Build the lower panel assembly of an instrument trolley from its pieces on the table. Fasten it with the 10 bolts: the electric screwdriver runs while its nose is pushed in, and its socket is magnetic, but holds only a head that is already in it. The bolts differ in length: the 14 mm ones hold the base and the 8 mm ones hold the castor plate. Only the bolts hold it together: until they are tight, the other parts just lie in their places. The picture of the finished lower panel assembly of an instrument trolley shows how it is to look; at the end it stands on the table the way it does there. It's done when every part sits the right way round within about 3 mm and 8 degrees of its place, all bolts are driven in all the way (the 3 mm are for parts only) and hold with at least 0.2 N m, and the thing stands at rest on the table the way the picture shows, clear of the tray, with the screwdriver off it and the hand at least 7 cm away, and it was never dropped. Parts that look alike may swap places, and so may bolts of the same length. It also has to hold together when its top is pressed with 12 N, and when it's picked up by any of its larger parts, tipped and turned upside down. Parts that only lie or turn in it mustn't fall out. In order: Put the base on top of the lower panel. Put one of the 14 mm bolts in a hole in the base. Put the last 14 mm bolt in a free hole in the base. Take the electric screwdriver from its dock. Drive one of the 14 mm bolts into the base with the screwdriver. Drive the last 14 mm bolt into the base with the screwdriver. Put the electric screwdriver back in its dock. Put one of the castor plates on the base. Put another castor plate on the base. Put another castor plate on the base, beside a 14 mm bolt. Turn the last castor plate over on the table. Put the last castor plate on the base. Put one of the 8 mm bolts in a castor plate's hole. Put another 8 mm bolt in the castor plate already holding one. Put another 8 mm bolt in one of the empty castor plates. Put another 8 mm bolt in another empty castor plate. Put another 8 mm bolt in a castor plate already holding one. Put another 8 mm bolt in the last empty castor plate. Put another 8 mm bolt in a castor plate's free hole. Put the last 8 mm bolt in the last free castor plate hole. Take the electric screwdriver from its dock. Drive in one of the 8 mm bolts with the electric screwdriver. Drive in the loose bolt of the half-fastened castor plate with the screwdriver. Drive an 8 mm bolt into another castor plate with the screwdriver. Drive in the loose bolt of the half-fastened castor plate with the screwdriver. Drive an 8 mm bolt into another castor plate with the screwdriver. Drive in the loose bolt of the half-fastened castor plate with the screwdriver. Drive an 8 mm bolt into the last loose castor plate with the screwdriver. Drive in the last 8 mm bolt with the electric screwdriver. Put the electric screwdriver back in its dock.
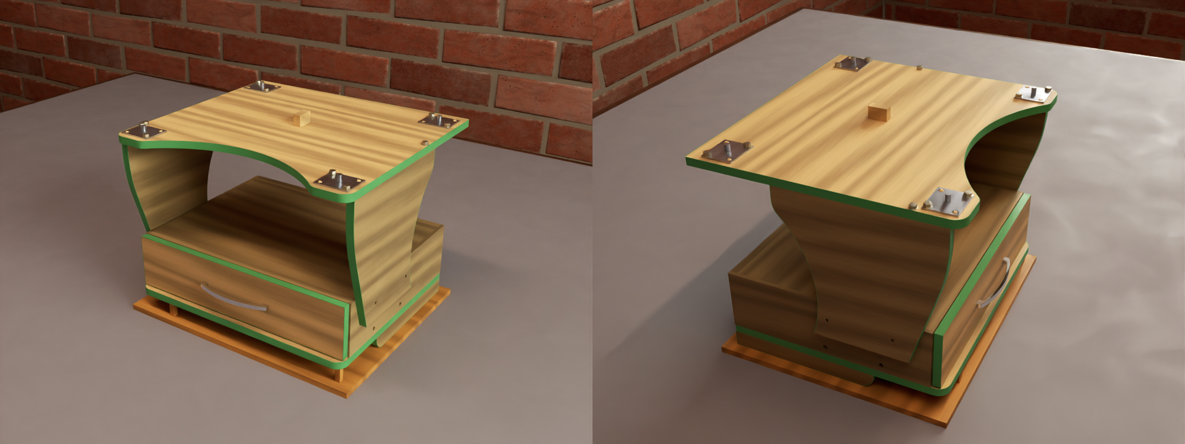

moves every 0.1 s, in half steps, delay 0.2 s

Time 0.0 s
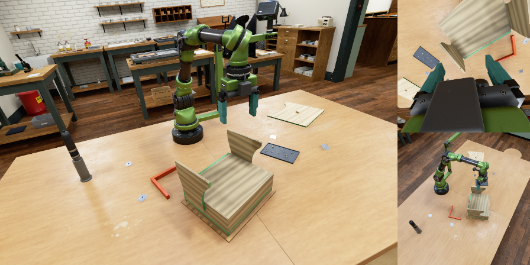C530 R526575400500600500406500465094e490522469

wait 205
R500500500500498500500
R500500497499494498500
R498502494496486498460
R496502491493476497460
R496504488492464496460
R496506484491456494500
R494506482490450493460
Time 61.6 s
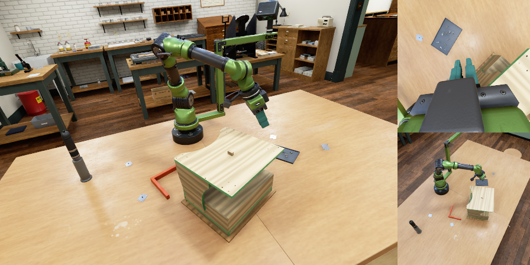C530 R558598426540592501502500400012e471523463

R556550561501536504500
R558552560501536504500
R552550556502532503500
R544544547502528503500
R531532537501522502500
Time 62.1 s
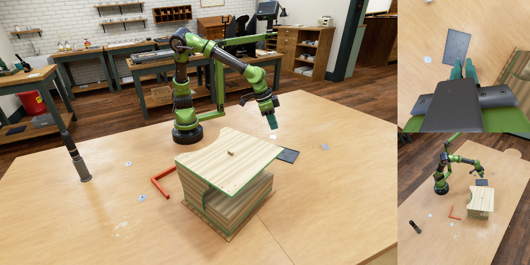C530 R573611442534593489470500405012e489523467

R520520525501514502500
R509512513500508500500
R503504505
R501500502500500500500
hold
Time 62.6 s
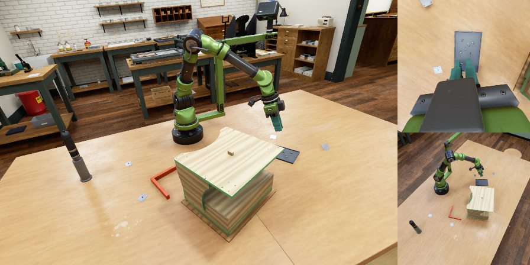C530 R579618449531594485456500410012e496524469

hold
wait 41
R500502500500496500500
R499506498499490498500
R499512498498480494500
R498518497499468491500
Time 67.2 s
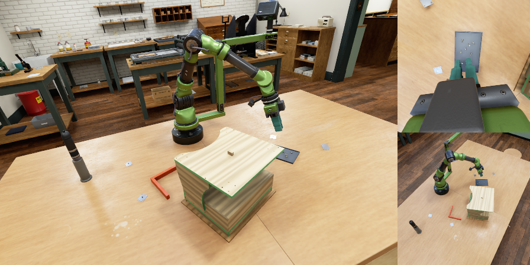C530 R579618449531594486458500409012e496524468

R495522496497458490500
R493526497498450487500e468522442
R493528500498448484500
R492526499501448484500
R492526499502448486500
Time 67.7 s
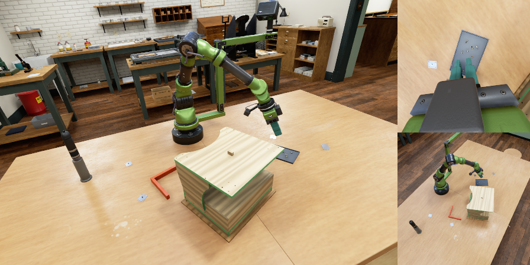C530 R578624448543590498493501400012e489529456

R492526499502448486500
R492526499502456486500
R493524497502464489500
R494522499503476493500
R497518502502486496500
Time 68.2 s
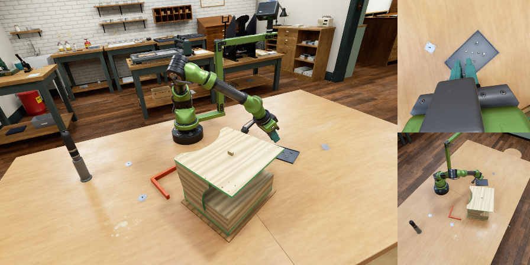C530 R576631448551583521537501407012e478546435

R498514501
R500510500
hold
hold
hold
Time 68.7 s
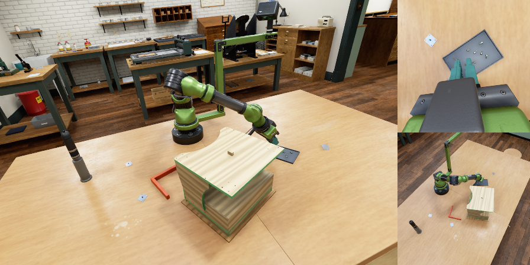C530 R575635448551582527546500411012e478551432

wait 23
R500504500
R500508500
R500512500
R498518501
R498522501
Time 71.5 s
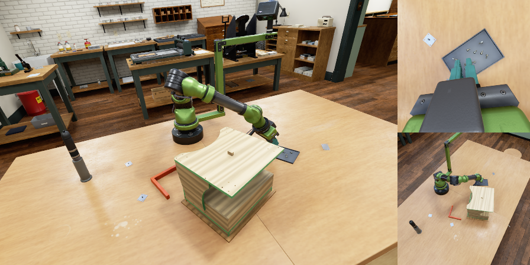C530 R575636448551582526546500411012e478552432

R498524501
R501524502e506516491
R501520502
R502514499
R499510498
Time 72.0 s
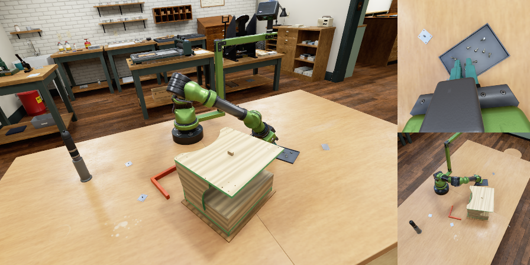C530 R575642449551582526546500411012e480555430

R499506498
R500504500
hold
R500502500
R498502501500500500488
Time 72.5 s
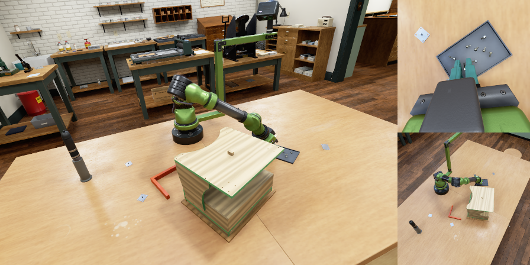C530 R575644448551582526546500411012e480556429

hold
hold
hold
hold
hold
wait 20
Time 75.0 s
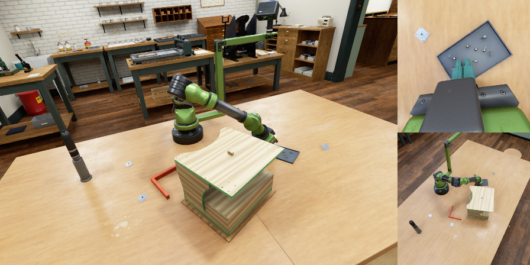C530 R575644448551582526546500411006e480556429

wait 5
R500500500
R500498500
R500494500
R496484498498498504500
R489476495494496509500
R479462491490494517500
R467450484485492528500
R454440477480490534500
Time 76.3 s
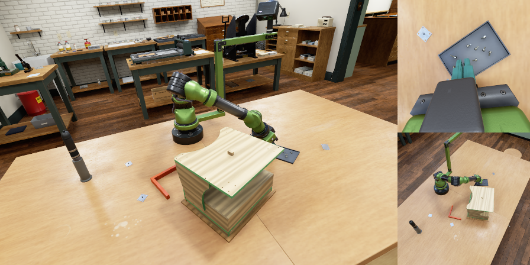C530 R572639447544586524548500412006e480550433

R446436472475488540500
R445432471473486544500
R446428470473486544500
R445428468470486544500
R443426469469486542500
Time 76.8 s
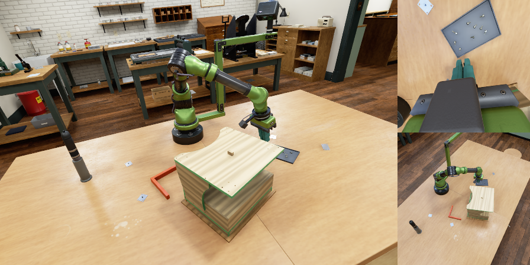C530 R560623441512599508556500417006e484533449

R443426469468486541500
R442426468466486542500
R438428465465486540500
R437432464464488538500
R434442463465488537500
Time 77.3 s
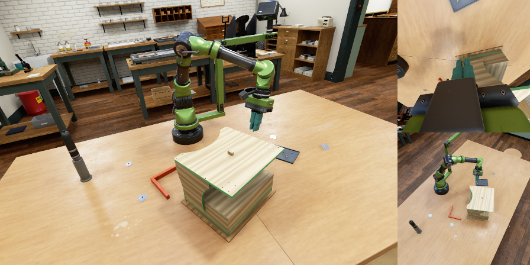C530 R545603433476595478567500425006e487523466

R436454462466488534500
R445474468471490528500
R458492476478492521500
R474504484488494514500e496500498
R489510491
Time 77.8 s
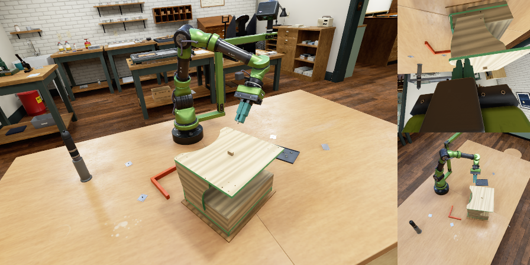C530 R529591424454573450574500433006e487519476

R498510497498500501500
R500508500
R500504500
hold
hold
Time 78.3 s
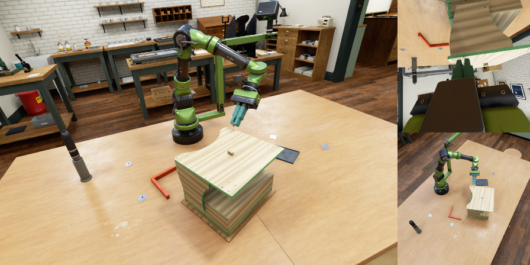C530 R526593422452569446575500434006e487520474

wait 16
R500502500
R500506500
R502508499
R502510499
R501510502
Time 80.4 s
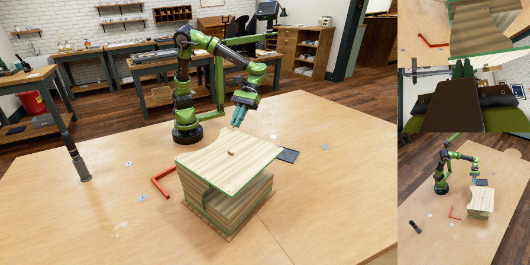C530 R526594422452569446575500434006e487520473

R501508502
hold
R500502500
R500502500
hold
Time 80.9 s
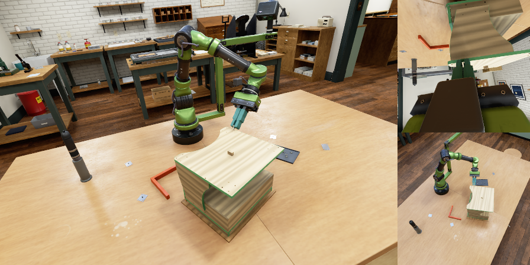C530 R527596422452569446575500434006e487521472

hold
R500502500
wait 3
R501500502
R500500503
R498500501
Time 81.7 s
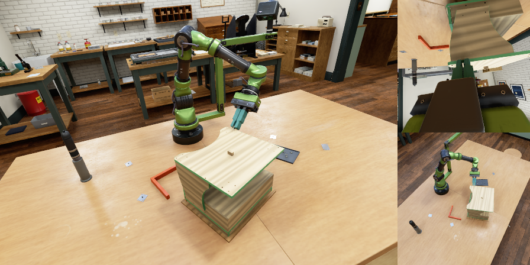C530 R527596422452569446575500434006e488521472

R497502500
hold
R499502498
hold
R502500499
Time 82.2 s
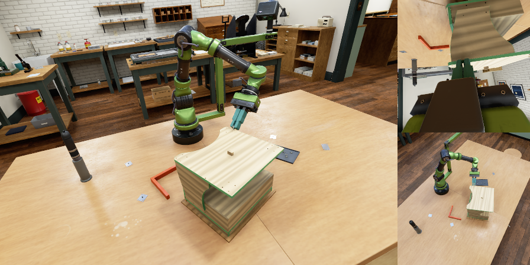C530 R526597422453569446575500434006e488521472

hold
R502502499
R502502499
hold
R502500499
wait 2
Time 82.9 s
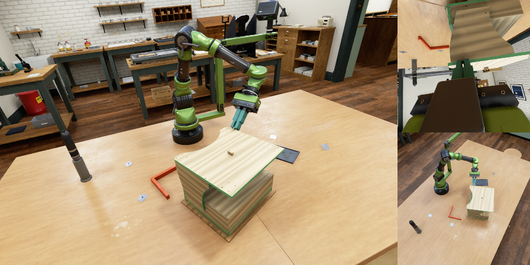C530 R527597422452569446575500434006e488521471

hold
hold
hold
R500500500500500500515
R500500500500500500506
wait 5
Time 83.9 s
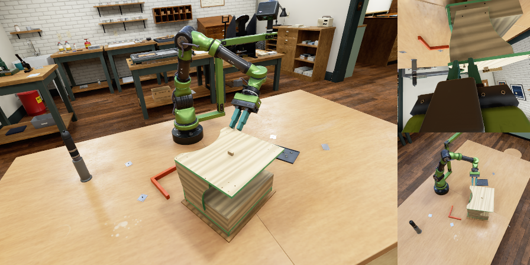C530 R527597422452569446575500434013e488521471

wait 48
R500498500
R500496500
R501492502500502500500
R502490503502506499500
R507492507503512498500
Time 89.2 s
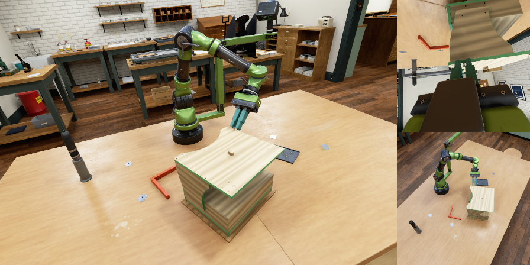C530 R527596422452569446575500434012e488521472

R514500512504522495500
R518510519507534493500
R522520524507546490500
R527528527508552487500
R530532528508552487500
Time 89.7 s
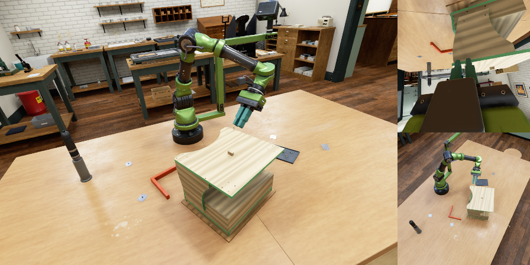C530 R531597426445575463555500417012e493525466

R531532527505552487500e527534456
R536530526504554485500
R537530525503554483500
R537530525501552484500
R539530526500552486500
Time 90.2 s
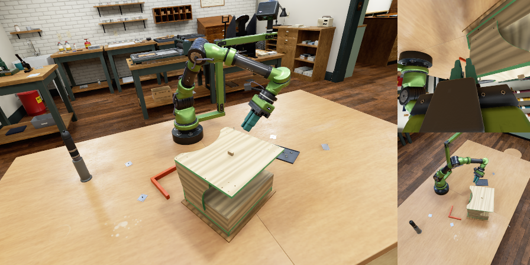C530 R540606434445583495508500400012e501533455

R539530526498552484500
R537530525497554485500
R537530525495554486500e493518476
R539530524494554485500
R540530521492554486500
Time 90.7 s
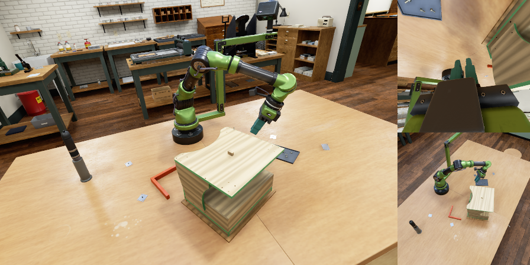C530 R551614441460590517460500409012e502539449

R540530521491552487500
R537530518489552488500
R536528516489554488500
R537528518487554489500
R539528516487554492500e501500502
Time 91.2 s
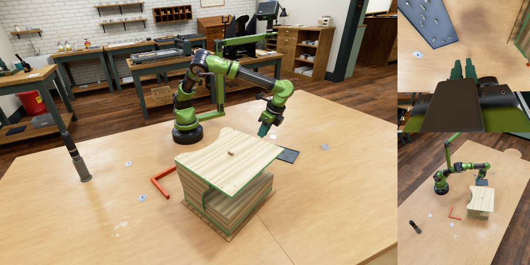C530 R561622446481595524421500439012e500540447

R539528516485554493500
R539530516485554493500
R536530516485554496500
R533528516488550497500
R528526512489540498500
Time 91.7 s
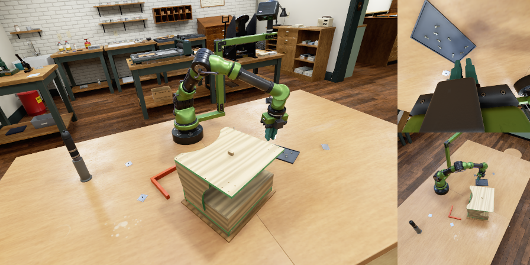C530 R571630450497599516401499485012e504539449

R520522508492530499500
R513520505494518499500
R505516504497508500500
R500510500
R500506500
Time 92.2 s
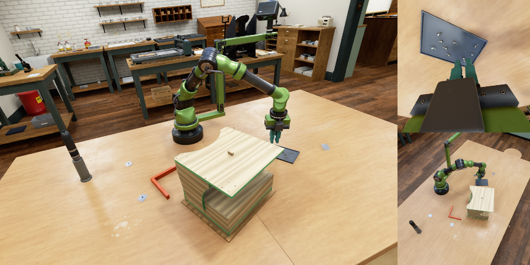C530 R576636452501600509400500509012e509540452

R500502500500500500500
hold
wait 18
R500502500
R500504500
R500508500
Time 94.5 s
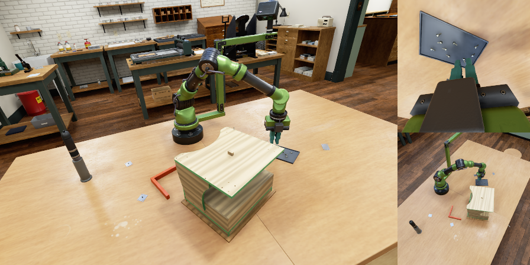C530 R576637452501600509400500509012e509540452

R500512500
R500516500
R500520500
R502522499e506514488
R502522499500498500500
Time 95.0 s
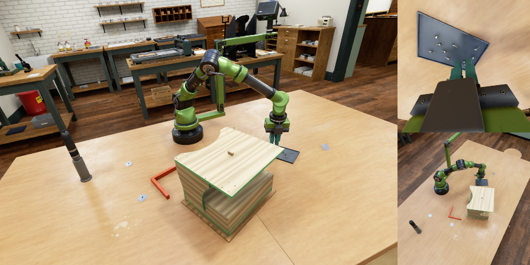C530 R576640452501600509400500509012e510542451

R502520499
R500514500
R500512500
R500508500
R500506500
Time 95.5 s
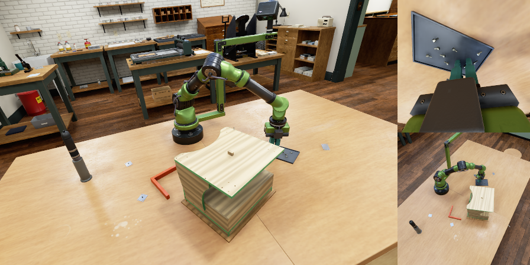C530 R576645452500600509400500508012e511545449

hold
hold
R500502500500500500488
hold
hold
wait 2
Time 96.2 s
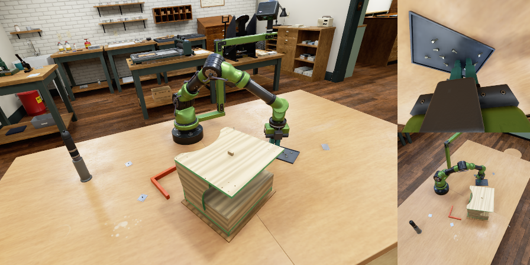C530 R577646452501600509400500508006e512545449

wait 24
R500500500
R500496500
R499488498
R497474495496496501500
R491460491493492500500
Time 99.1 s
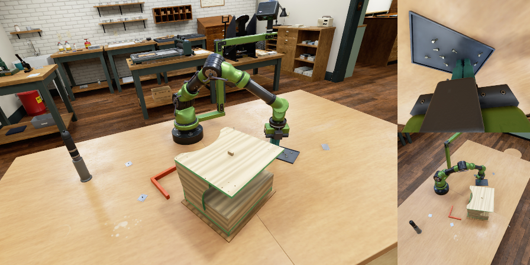C530 R576645452500600509400500508006e511545449

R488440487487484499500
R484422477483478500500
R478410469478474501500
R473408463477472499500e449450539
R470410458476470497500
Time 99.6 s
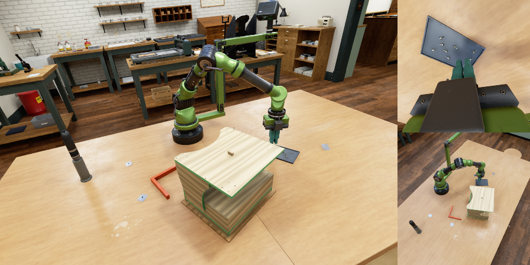C530 R573630448501600498400500495007e504533457

R466414453475470496500
R464418450475470493500
R462424446477470492500
R457430440477470492500
R453434435477470492500
